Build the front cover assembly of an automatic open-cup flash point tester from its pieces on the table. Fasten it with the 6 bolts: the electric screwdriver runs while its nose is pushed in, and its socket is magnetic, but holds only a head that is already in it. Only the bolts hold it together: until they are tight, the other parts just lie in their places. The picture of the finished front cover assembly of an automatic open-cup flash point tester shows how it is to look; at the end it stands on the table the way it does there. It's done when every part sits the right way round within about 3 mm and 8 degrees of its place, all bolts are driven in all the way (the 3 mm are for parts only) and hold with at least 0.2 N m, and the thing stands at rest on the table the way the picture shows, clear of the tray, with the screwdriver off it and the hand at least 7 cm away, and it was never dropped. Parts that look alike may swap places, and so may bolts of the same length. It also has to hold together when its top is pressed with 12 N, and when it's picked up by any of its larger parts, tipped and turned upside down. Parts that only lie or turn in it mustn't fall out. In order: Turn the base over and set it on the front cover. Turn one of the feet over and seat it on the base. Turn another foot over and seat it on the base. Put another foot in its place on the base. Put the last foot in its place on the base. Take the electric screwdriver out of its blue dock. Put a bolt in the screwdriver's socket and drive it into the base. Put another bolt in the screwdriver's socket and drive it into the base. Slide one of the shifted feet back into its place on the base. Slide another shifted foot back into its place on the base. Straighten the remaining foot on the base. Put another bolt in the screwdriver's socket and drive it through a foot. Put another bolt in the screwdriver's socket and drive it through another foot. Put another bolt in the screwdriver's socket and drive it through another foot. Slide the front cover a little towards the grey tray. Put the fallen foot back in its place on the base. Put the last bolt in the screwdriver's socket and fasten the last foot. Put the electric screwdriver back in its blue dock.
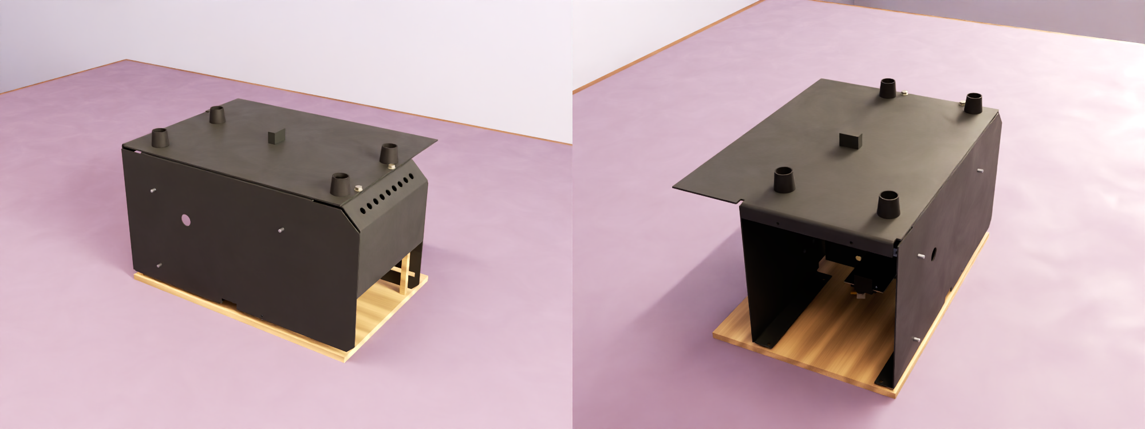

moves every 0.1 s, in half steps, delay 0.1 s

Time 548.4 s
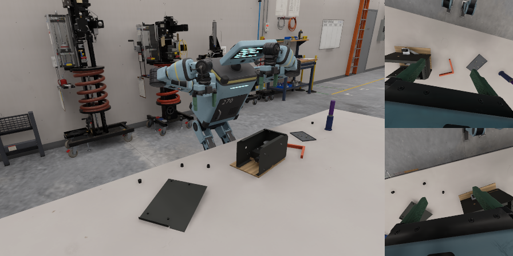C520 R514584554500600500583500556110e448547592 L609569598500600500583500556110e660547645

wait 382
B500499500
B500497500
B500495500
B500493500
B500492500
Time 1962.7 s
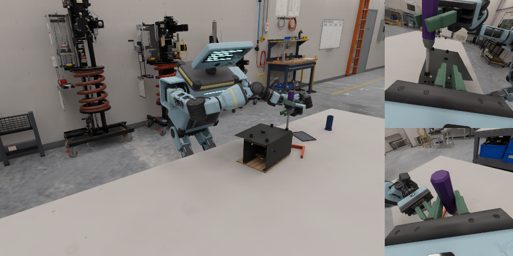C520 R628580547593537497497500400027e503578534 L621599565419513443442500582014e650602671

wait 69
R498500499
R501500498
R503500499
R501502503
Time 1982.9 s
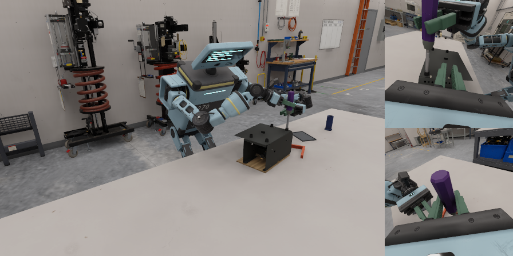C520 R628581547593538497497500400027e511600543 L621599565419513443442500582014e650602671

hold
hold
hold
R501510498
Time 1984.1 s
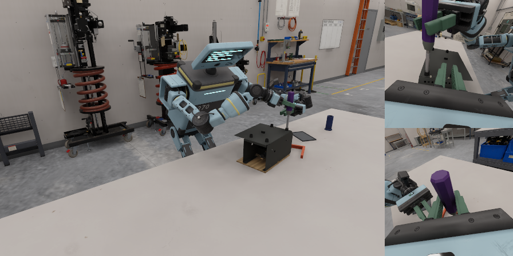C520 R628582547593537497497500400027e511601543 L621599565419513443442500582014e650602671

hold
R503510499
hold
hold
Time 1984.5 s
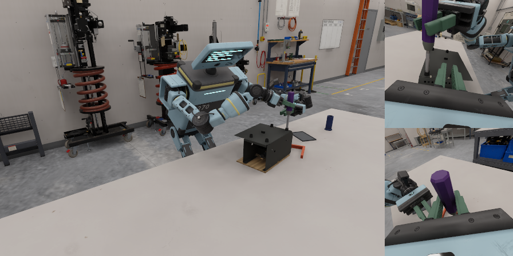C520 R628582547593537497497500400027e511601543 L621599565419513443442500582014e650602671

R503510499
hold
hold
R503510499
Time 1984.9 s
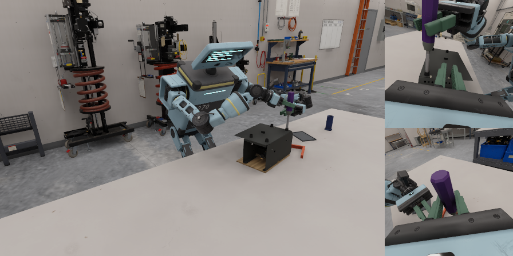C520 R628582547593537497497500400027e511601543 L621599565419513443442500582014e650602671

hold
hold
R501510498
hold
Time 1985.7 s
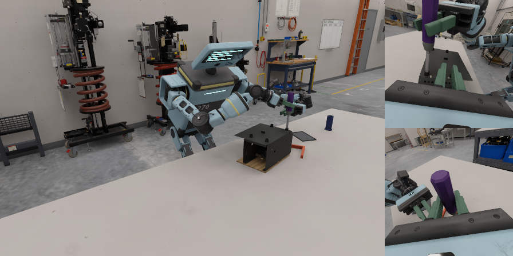C520 R628582547593537497497500400027e510601543 L621599565419513443442500582014e650602671

hold
R503508499
R503506499
R503500499
R503498499
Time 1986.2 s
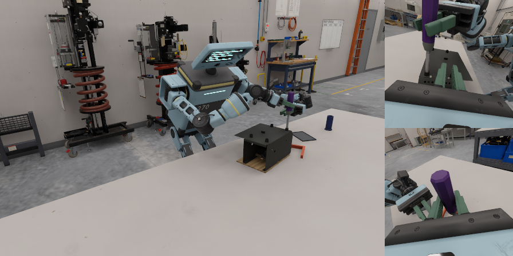C520 R628582547593537497497500400027e511602544 L621599565419513443442500582014e650602671

R503496499
R503492499
R502488501
R500482500
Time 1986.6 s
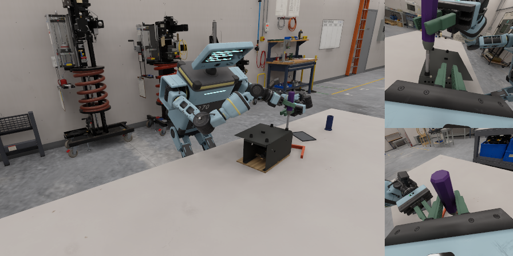C520 R628582547592538497497500400027e512601544 L622599565419513443442500582014e650602671

R499480502
R500490500
R500490500
hold
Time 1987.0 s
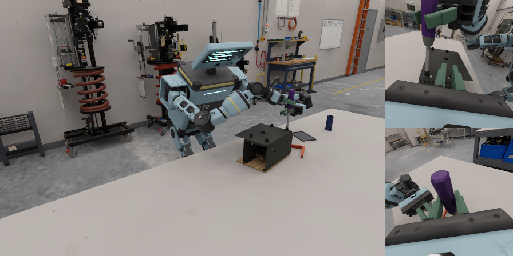C520 R628579547593538497497500400027e513600544 L621599565419513443442500582014e650602671

hold
hold
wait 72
R498496499 L500496500
R498488499500496500500 L500488500
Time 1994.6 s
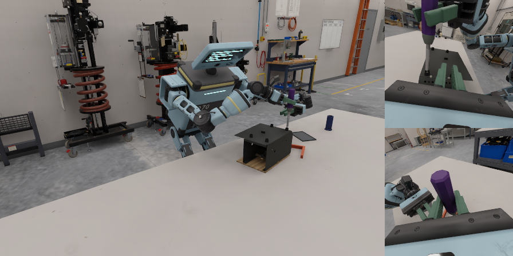C520 R628578547593538497497500400027e513599544 L622599565419513443442500582014e650602671

R497480498500490500500 L499472502
R492476497500484500500 L499452502
R486476495500476500500 L499438502
R481480492500470500500 L501434503
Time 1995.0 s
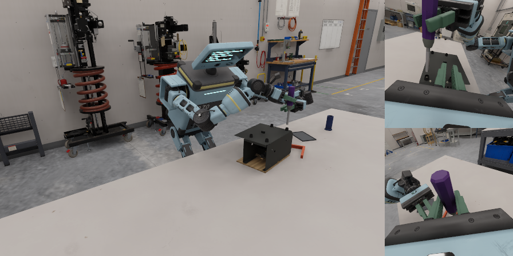C520 R628575547593538504504500400027e512597543 L622593565419513443442499582014e651600671

R479486488500468500500 L502438501
R478490490500466500500 L501450498
R476490488500466500500 L499466497
R475494487500466500500 L500478500
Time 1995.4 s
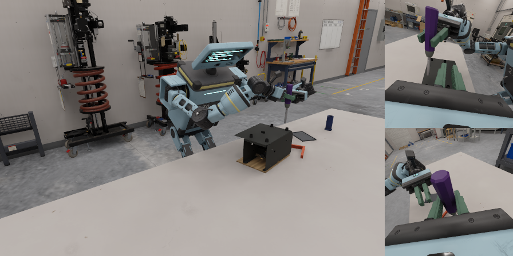C520 R623571544588538529531500405027e511593541 L622579565419513443442500582014e652595669

R475496487500466500500 L500488500
R475494487500466500500
R475494487500468500500 L500500500
R473496486500470500500
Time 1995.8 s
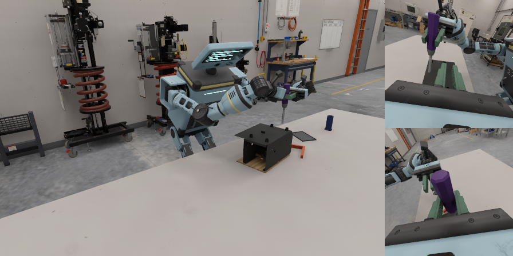C520 R617570542578538550554500416027e512589541 L622577565419513443442500582014e653594668

R476496488500474500500
R483496493498480499500
R491498496498488499500
R497498498500496500500
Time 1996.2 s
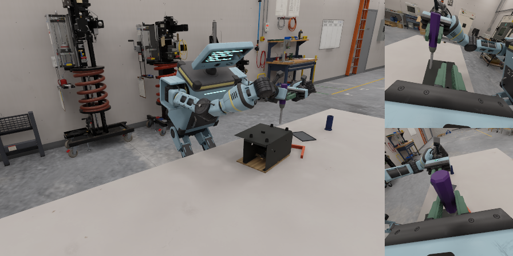C520 R612569539568537563568500427027e515582542 L622577565419513443442500582014e653594668

hold
hold
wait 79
B500501500
B500504500
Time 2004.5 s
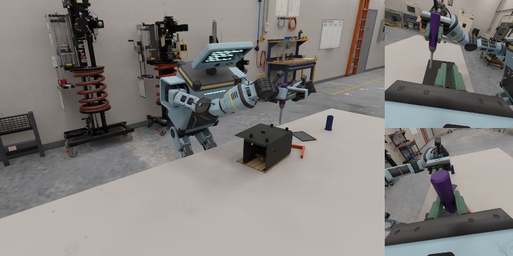C520 R612569539567538564569500427027e516581542 L622577565419513443442500582014e653594668

B500507500
B500510500
B500512500
B500514500
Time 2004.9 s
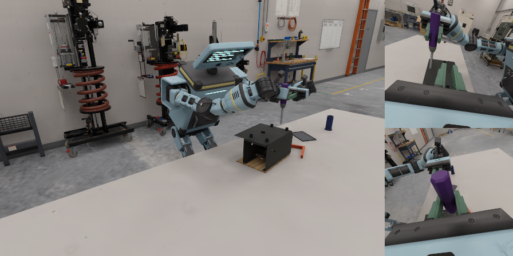C520 R614569541568537564569500427027e518581543 L624577566419513443442500582014e655594670

B500516500
B500519500
B500521500
B500524500
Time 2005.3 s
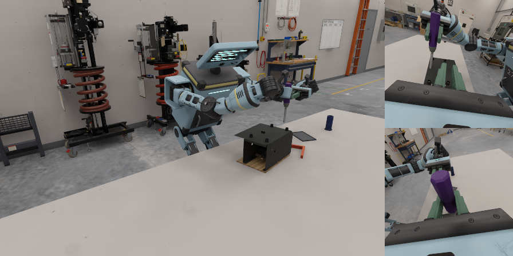C520 R620569544568537564569500427027e524581547 L630577570419513443442500582014e661594674

B500526500
B500528500
B500529500
B500531500
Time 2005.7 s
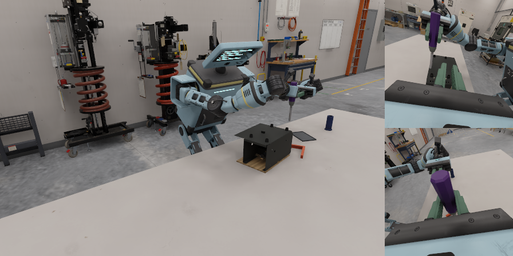C520 R628569550568537564569500427027e533581553 L638577575419513443442500582014e670594680

B500532500
B500534500
B500535500
B501536500
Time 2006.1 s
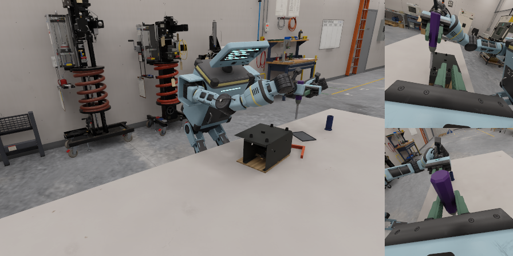C520 R640569557568537564569500427027e545581561 L649577583419513443442500582014e682594688

B501538500
B500539500
B500539500
B500539500
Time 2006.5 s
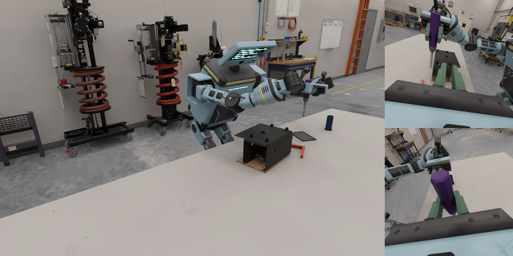C520 R654569566568537564569500427027e559581570 L663577591419513443442500582014e696594696

B500539500
B500540499
B500540500
B500540500
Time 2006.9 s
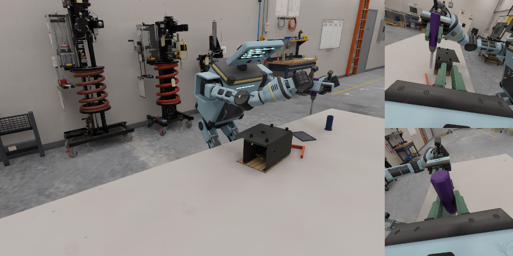C520 R670569577568538563568500427027e573581579 L679577602419513443442500582014e710594706

B500539500
B500539500
B500538500
B500537500
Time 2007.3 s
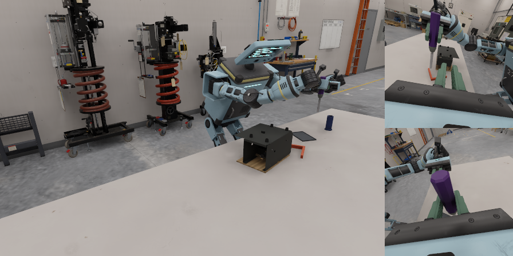C520 R684569586568538563569500427027e588581589 L694577612419513443442500582014e724594715

B500536500
B500535500
B500533500
B500532500
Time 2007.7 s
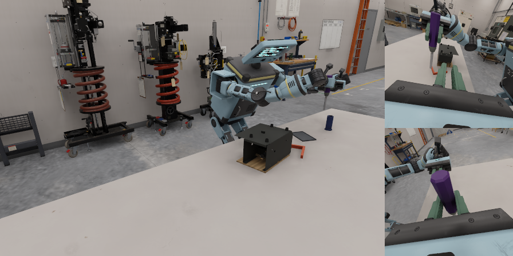C520 R698569595568538563569500427027e601581598 L707577620419513443442500582014e738594724

B500531500
B501529500
B501526500
B500525500
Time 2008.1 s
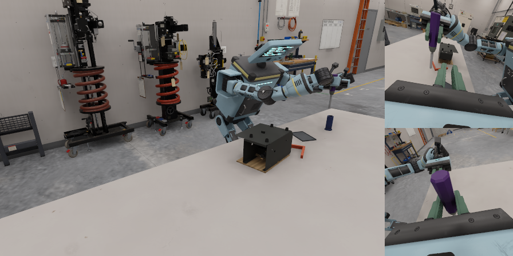C520 R709569602568538563569500427027e612581605 L718577628419513443442500582014e749594731

B500523500
B500520500
B500518500
B500516500
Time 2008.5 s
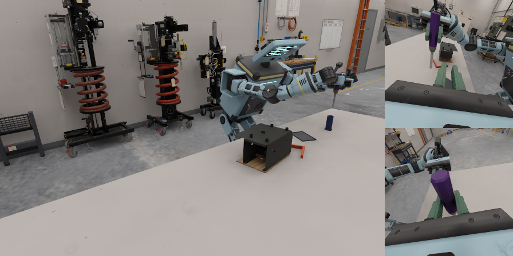C520 R717569608567538563569500427027e621581610 L727577633419513443442500582014e758594737

B500513500
B500510500
B500508500
B500506500
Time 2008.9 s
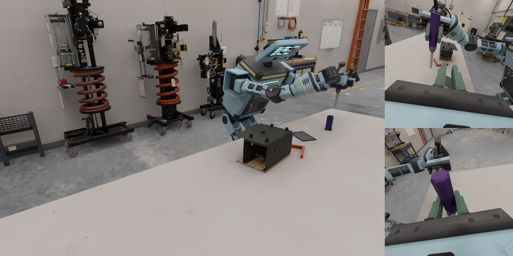C520 R722569611567538563569500427027e626581614 L732577637419513443442500582014e763594740

hold
hold
hold
hold
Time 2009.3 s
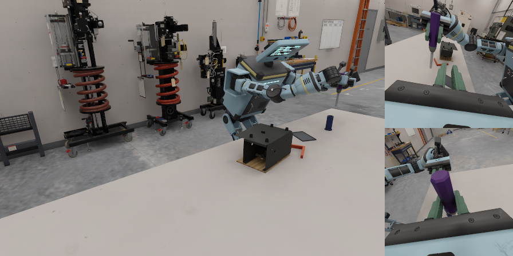C520 R724569612567538563569500427027e627581614 L733577637419513443442500582014e764594741

hold
hold
hold
hold
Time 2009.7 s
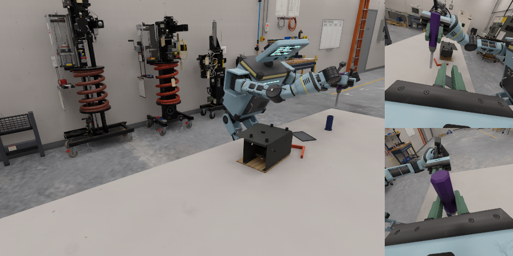C520 R723569612568538563569500427027e627581614 L733577637419513443442500582014e764594741

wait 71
R502502504500502500500 L503504502501500498513
R505508513500504500500 L511510505501498498500
R512516528500510500500 L525522513503496495523
R519526547500516500500 L541538521506496492500
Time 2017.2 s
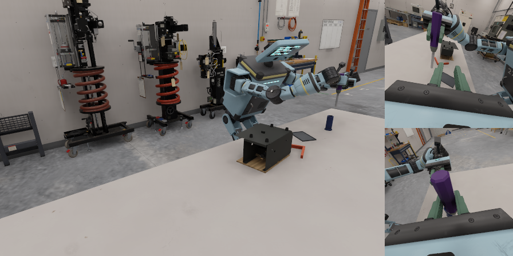C520 R724571614569538562567500425027e626583614 L735579638420515442442499581034e764594742

R523534562500522500500 L556552529508494488517
R529540574500524500500 L564564534509492487500
R531540575500524500500 L567568537511492488503
R529536567501522498500 L567566537511492488500
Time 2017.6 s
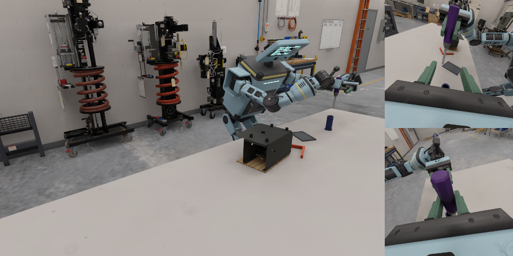C520 R729578626577538551555500417027e623596615 L745589643424524440438500579058e764594748

R523532555501520498500 L562566533511492488500
R516524543501516498500 L556562529511492488500
R511514530500510500500 L547552523510494490500
R507510517 L538538519506496492500
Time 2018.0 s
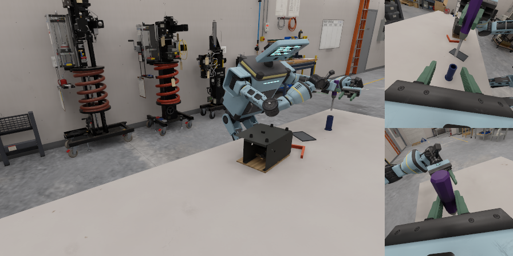C520 R735585639585537538541500409027e622604617 L760604651431536438433499574060e764594754

R504504508500502500500 L525528513503498495500
L515516506502498497500
L508508503
hold
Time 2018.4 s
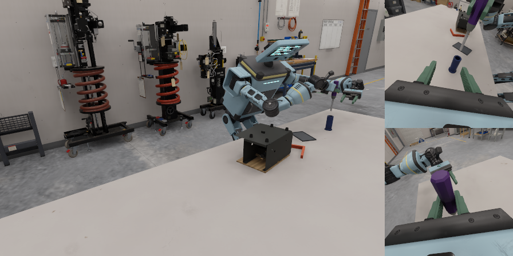C520 R736586640585538537540500408027e622605618 L765609654433540437432500573060e764594755

hold
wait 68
R500500500
R501504503
R504508505
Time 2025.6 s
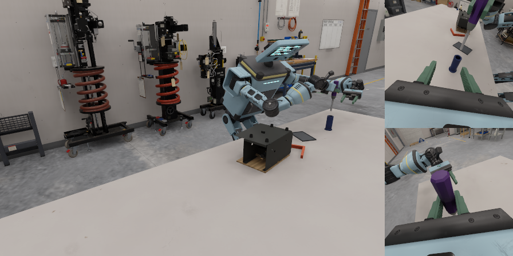C520 R736586640585538537540500408027e622605618 L765610654433540437432500573060e764595755

R510512507
R512516508
R510520507
R505520503
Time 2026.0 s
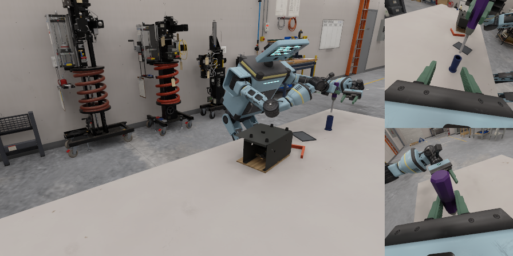C520 R738590642585538537540500408027e623606619 L765610654433540437432500573060e764595755

R500516500
R498510499
hold
hold
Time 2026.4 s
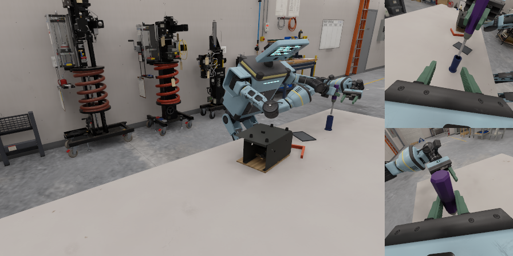C520 R738593642585538537540500408027e623608620 L765610654433540437432500573060e764595755

R500500500
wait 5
R499502502
R499506502
R497508501
R500508500
